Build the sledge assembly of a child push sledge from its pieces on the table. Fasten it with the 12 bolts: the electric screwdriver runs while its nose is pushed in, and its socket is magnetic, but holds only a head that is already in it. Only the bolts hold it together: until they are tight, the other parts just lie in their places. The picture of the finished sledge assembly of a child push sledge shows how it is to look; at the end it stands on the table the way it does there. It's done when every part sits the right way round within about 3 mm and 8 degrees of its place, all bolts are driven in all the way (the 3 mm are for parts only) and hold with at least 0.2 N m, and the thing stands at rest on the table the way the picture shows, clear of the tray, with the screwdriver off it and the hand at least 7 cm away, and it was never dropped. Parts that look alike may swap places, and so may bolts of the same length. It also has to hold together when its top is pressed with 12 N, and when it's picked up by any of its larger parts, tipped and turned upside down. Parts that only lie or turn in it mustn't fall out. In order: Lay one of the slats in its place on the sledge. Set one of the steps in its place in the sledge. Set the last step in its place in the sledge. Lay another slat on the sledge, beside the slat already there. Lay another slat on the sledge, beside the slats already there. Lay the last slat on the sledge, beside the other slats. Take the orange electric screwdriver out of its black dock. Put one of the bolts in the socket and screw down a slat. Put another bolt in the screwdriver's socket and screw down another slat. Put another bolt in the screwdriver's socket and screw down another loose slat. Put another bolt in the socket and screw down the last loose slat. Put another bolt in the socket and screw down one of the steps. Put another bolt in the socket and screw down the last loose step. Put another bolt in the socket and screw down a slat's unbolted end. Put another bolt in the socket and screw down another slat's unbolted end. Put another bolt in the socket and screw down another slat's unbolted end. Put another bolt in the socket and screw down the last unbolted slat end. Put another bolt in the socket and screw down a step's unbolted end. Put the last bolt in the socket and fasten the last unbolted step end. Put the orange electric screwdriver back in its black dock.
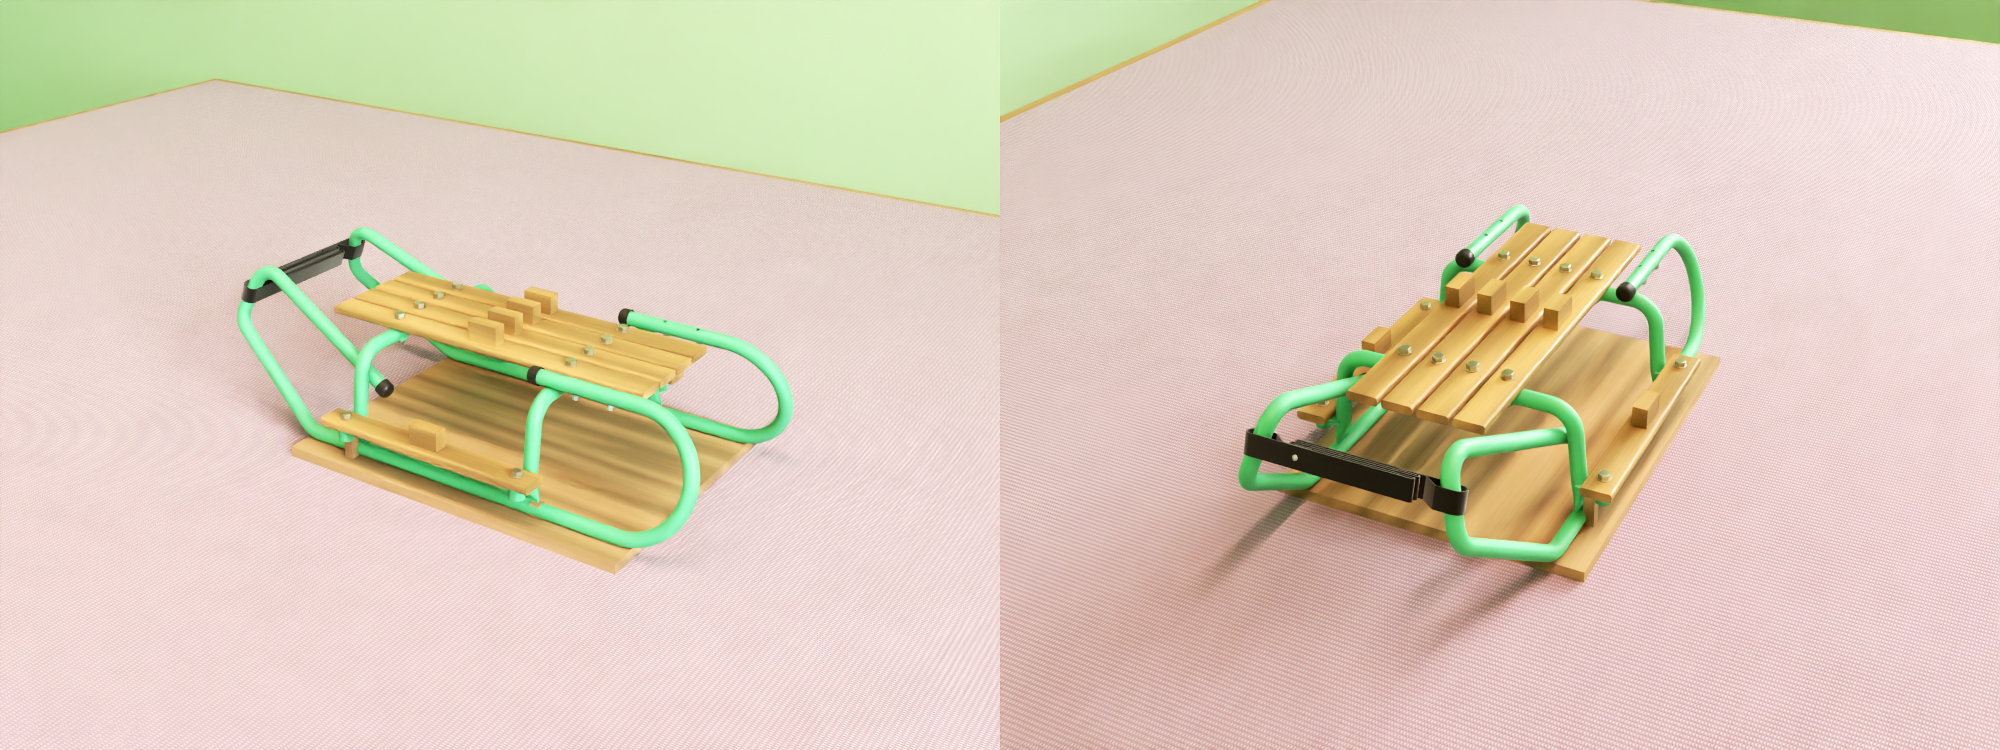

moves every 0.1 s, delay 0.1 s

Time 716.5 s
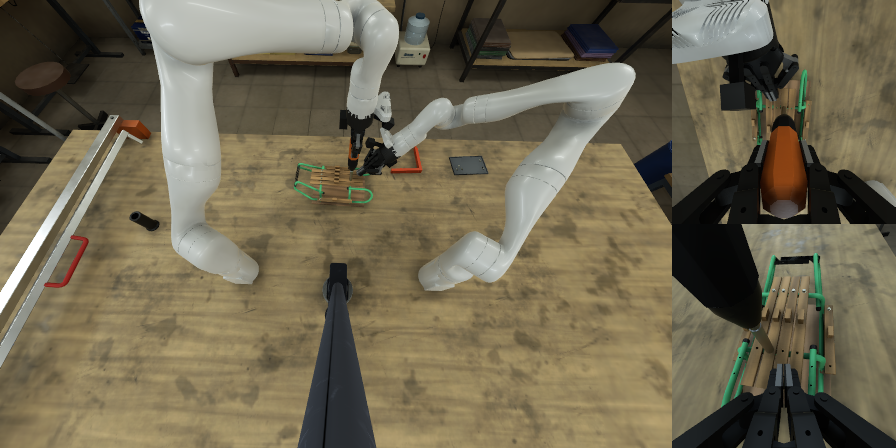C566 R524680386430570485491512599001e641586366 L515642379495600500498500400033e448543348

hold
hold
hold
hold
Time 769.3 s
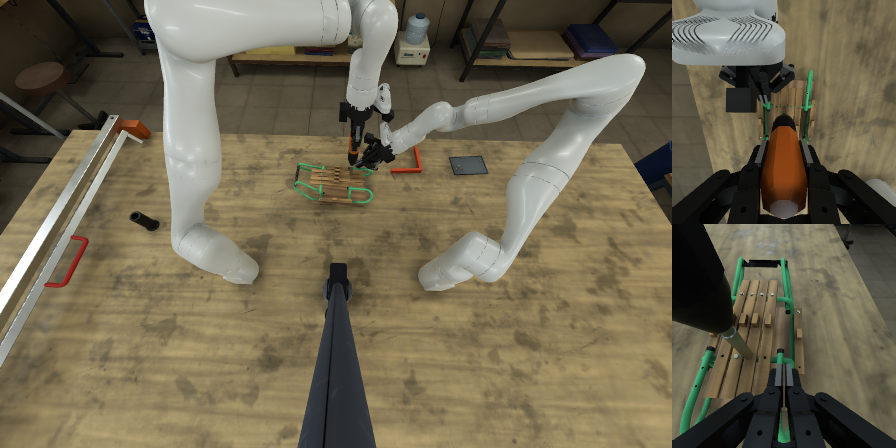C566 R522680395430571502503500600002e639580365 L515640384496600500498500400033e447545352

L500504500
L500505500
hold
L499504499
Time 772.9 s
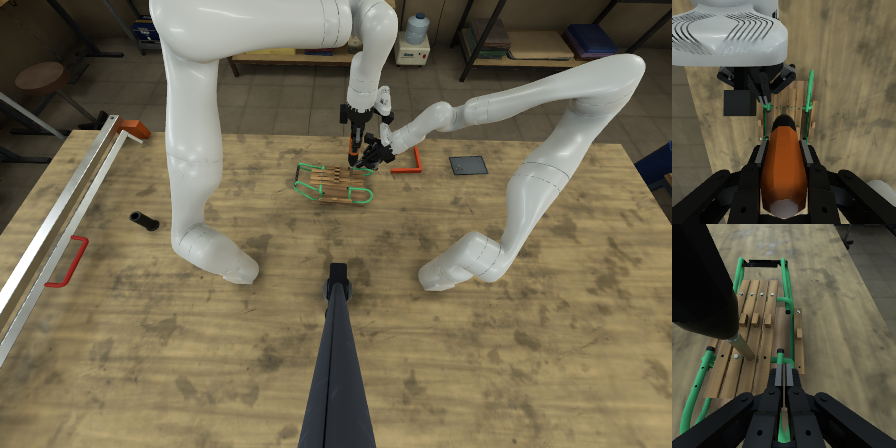C566 R522680395430571502503500600002e639580365 L515642384496600500497500400033e447546354

L500505500
hold
hold
hold
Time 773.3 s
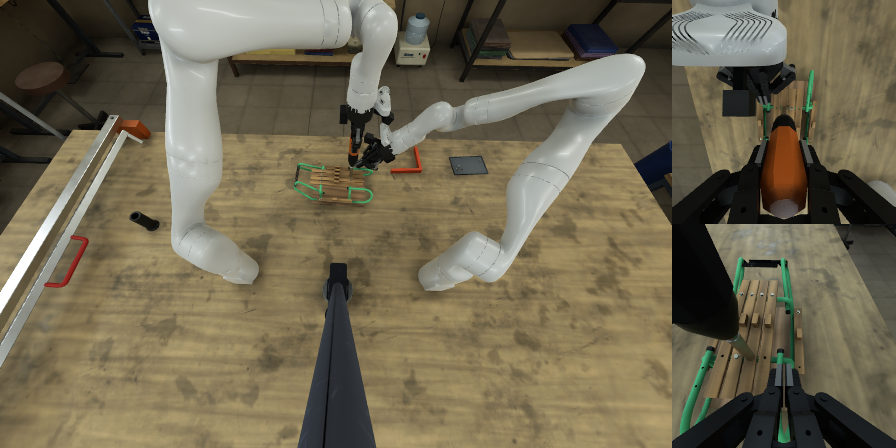C566 R522680395430571502503500600002e639580365 L515642384496600500497500400033e447546354

L500504500
hold
hold
hold
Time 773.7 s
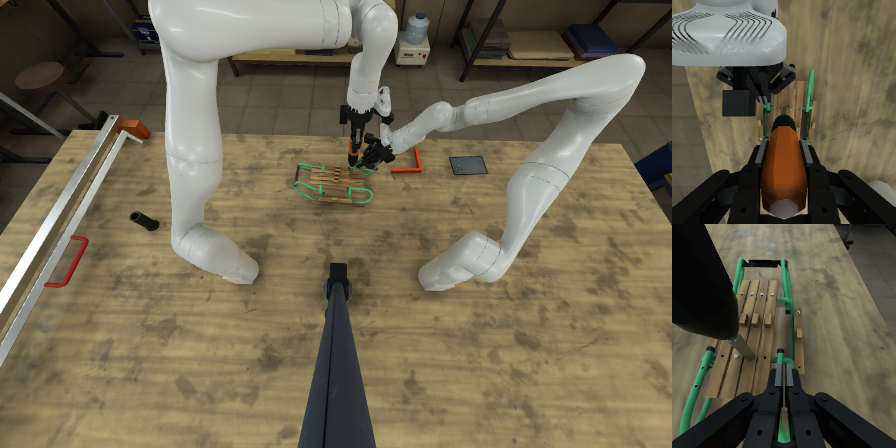C566 R522680395430571502503500600002e639580365 L515642384496600500497500400033e447546354

hold
hold
hold
hold
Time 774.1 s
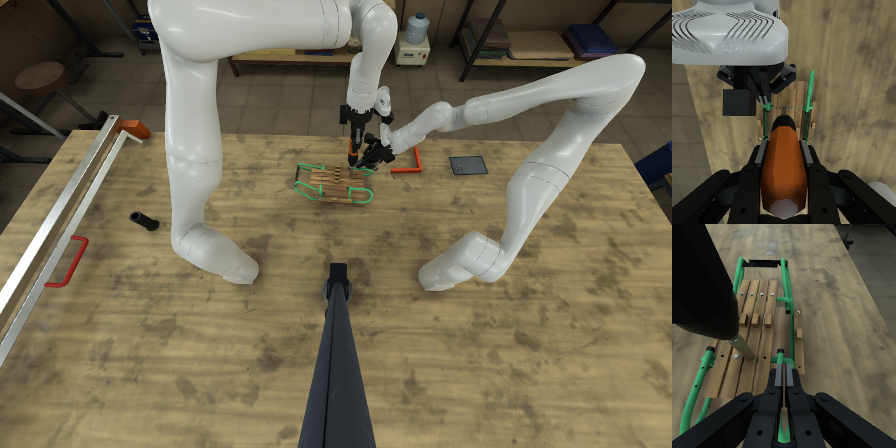C566 R522680395430571502503500600002e639580365 L515642384496600500498500400033e447546354

hold
hold
hold
hold
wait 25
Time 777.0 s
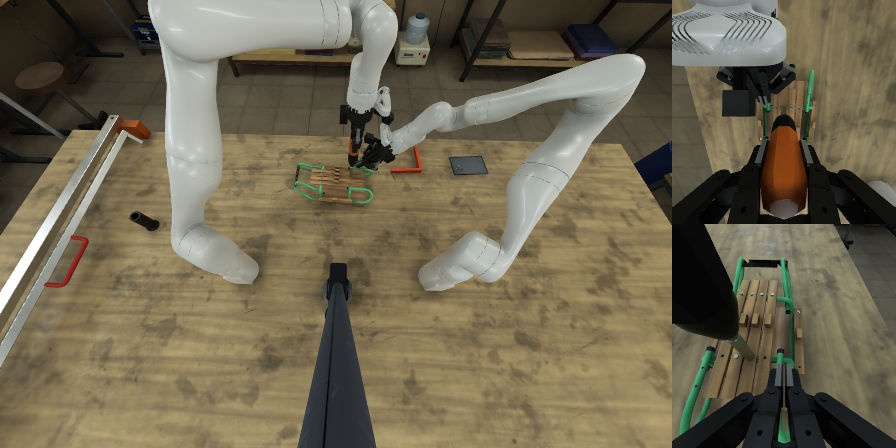C566 R522680395430571502503500600002e639580365 L515642384496600500497500400033e447546354

hold
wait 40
L500503500
L500502500
L500500500
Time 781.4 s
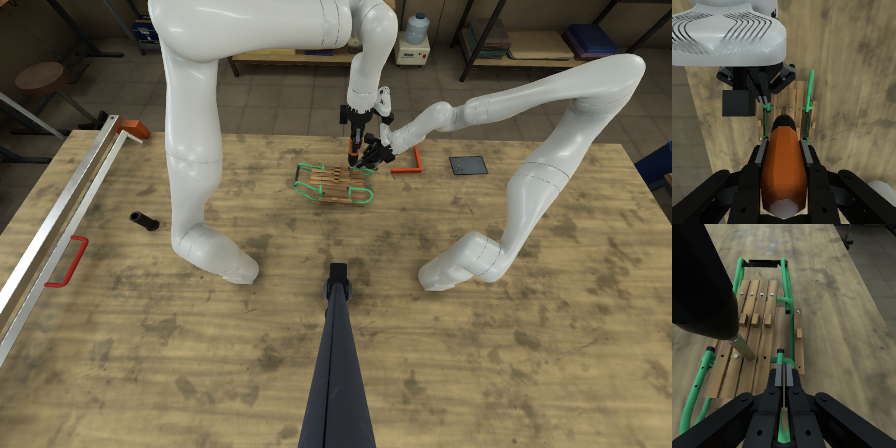C566 R522680395430571502503500600002e639580365 L515642384496600500497500400033e447546353

L500499500
L500497500
L500495500
R501504500 L500491501
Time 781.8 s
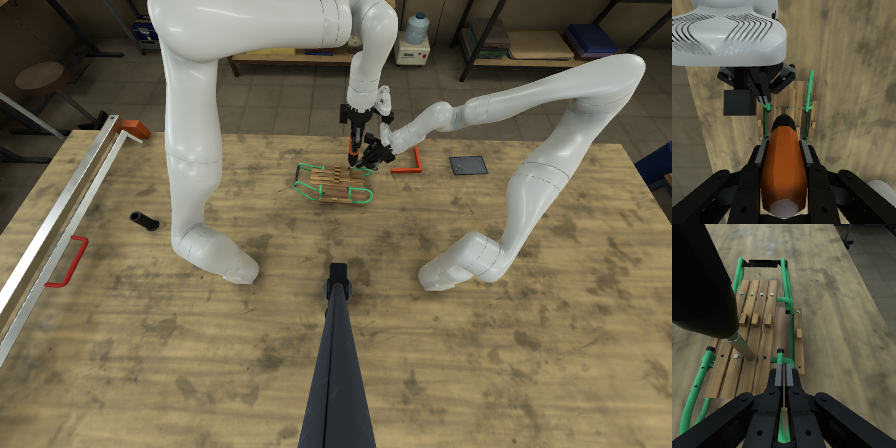C566 R522680395430571502503500600002e639580365 L515641384496600500497500400033e447546353

R501500500 L500484501
R501495500500500499507 L500479500500501500500
R506490501500498498500 L501473501502503497500
R512488503499495498500 L502467503504505495500
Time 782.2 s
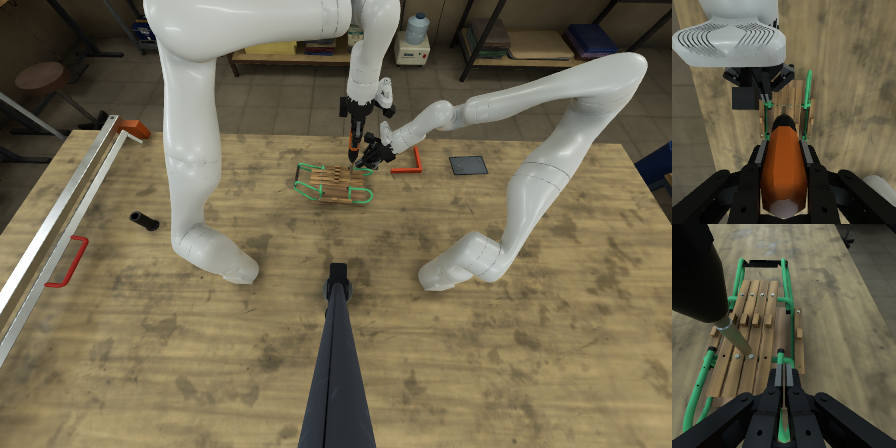C566 R524677395431572500501501600008e638579364 L515632384499600502495502400033e445545351

R521491504499491497500 L504466507506509491500
R528495503498488495500e503498496 L505473508506512488500
R534498504497486494500e495493499 L506480510507513485500e465488491
R537501506497485494500e489492502 L507488510507514484500e459493499
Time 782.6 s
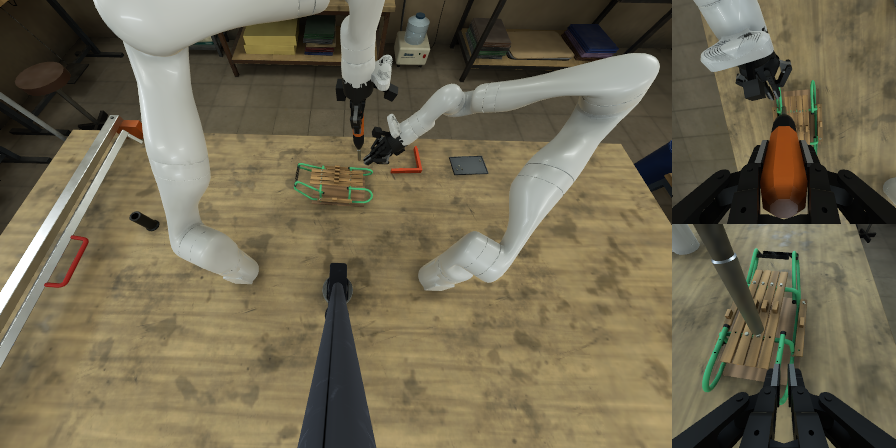C566 R536675397437577487484504599008e640577361 L517622388518598510479513403033e434539346

R540505506497484493500e485494506 L508494510506514483500e456499507
R542505506497482492500e480493509 L509498511505515481500
R546505506497481492500e475492511 L510500512504515479500
R549506507498480491500e475496513 L510506512502515479500e456517526
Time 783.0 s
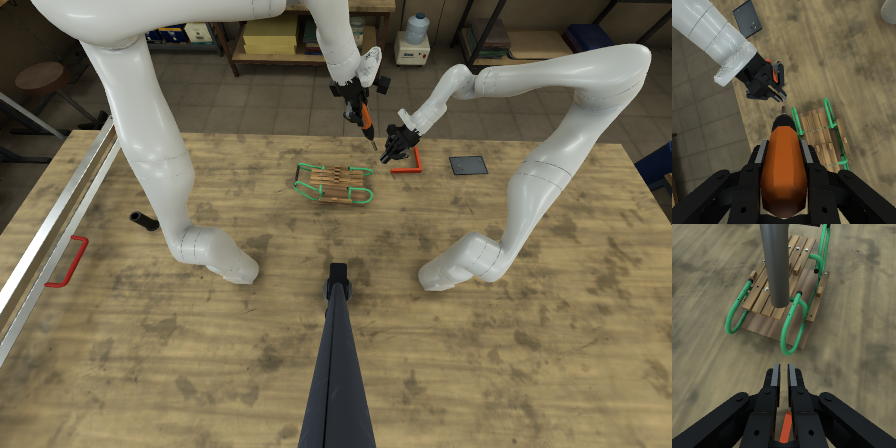C566 R552677399449581472464509593008e633574364 L521622392542590510465526410033e417540350

R552506508499479490500 L509515512500513480500
R554506509499478489500 L508525510499510483500
R555506509499478489500 L507535506499507487500e477531535
R554505508499478489500 L506538502499505491500
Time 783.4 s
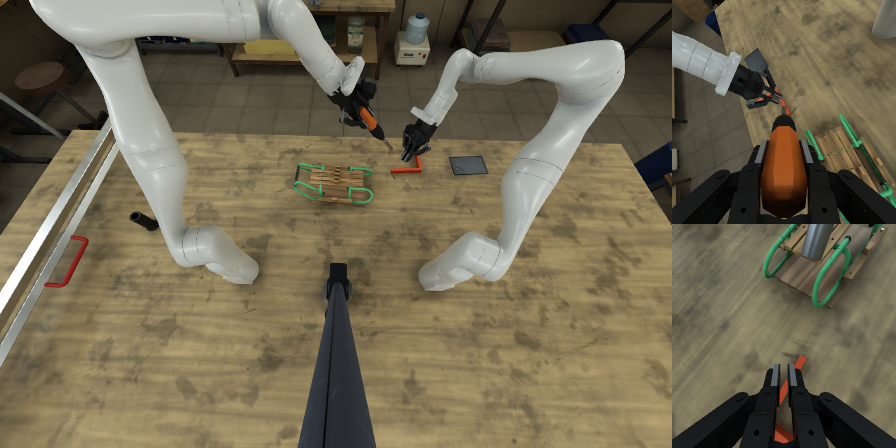C566 R578679403474587459437517576008e627577370 L525634396564577501459536416033e403551365

R554505508500478488500 L503534501499503494500
R555505508501478488500 L501523502499502496500
R556504509502478489500 L500512501
R557503509503479489500 L499504501
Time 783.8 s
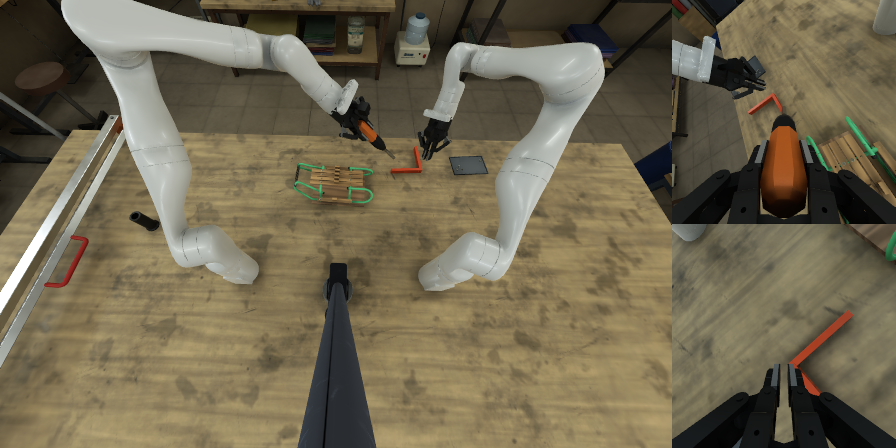C566 R598681407497590456422525557008e624579373 L525642397568574499458537417033e400559372

R556504509504479489500
R555505509505479489500 L500500500
R555506509505480489500
R555506508505480490500
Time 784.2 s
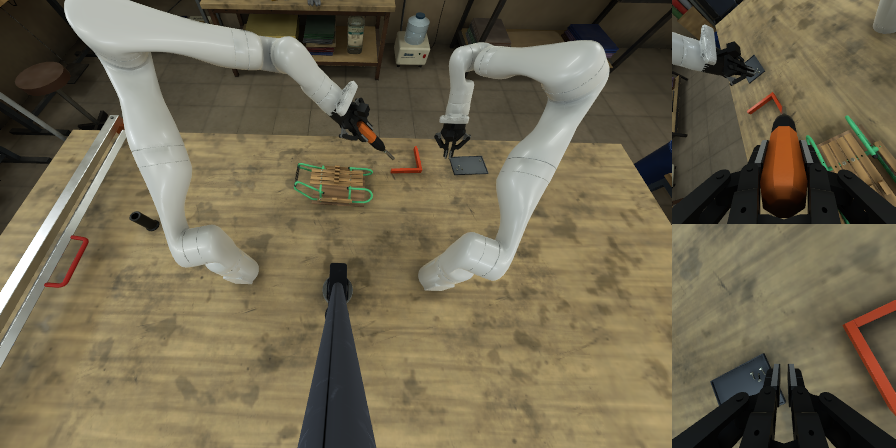C566 R621683411522591464413534534008e624577371 L525642397567574499458537417033e401559372

R557505509506480490500 L500499500500500499500
R558505510507480491500
R557505511508480492500
R554506511508481492500e519489480
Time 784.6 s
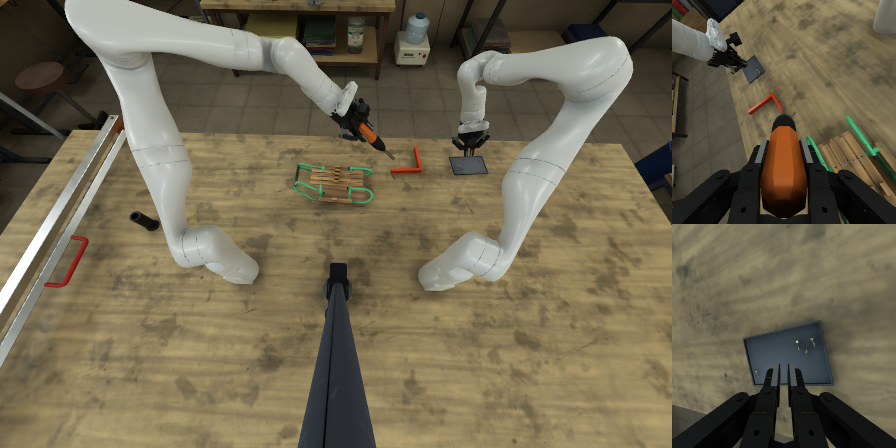C566 R648685415542589484411544510008e629573365 L525642397568573499459537417033e400559372

R549507511508482493500
R540509509507484495500
R533508507506488496500
R523507505505492497500
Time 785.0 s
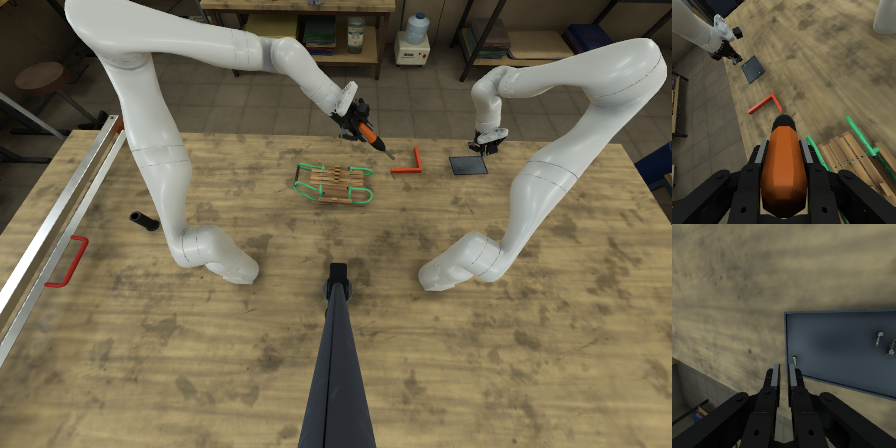C566 R662688419549587499413549498008e636571359 L525642397568573499459537417033e400559372

R512506503
R504504502
hold
hold
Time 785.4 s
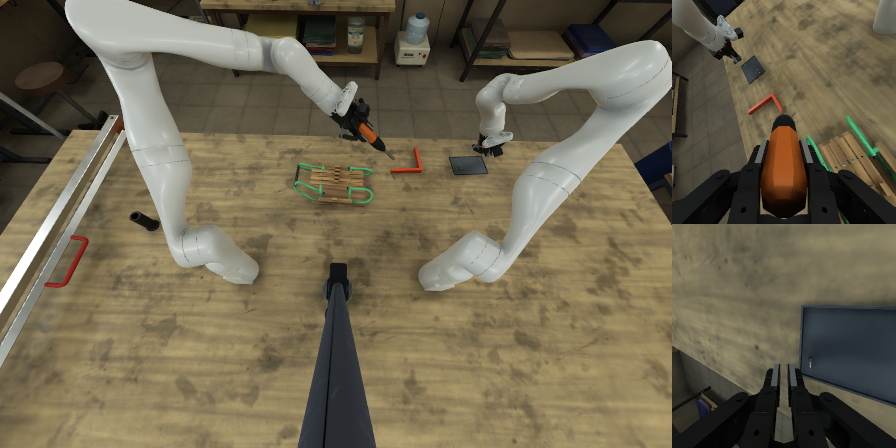C566 R665690420551586503414551496008e638571358 L525642397568574499458537417033e400559372

hold
hold
R501499500
hold
hold
R500500500
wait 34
R500503500
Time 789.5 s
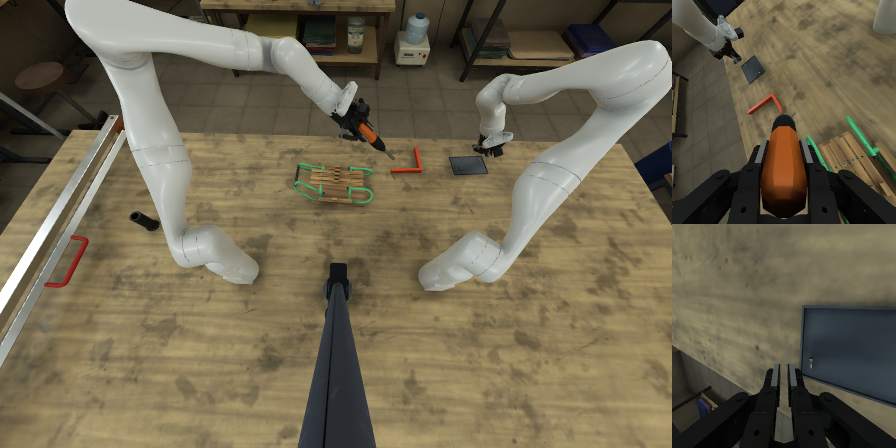C566 R665690420551586503414551496008e638571358 L525642397568574499458537417033e400559372

R499506500
R499510500
R500510501
R500510501
